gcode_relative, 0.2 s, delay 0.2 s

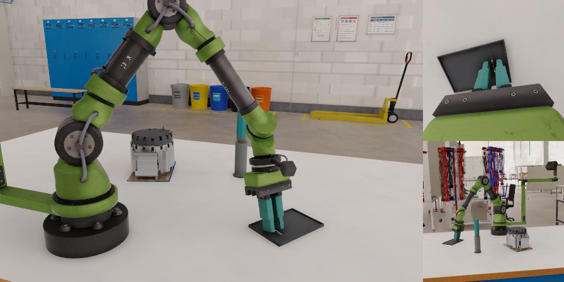R 151 -373 18, -16 -20 -97, -78 63 0, 15. Camera -504 -452 383, 91 31 -26, 33 -94 1

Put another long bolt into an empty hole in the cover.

G91 G1 X0.0 Y0.2 Z5.5 A0.0 B0.0 C0.0 S32.5
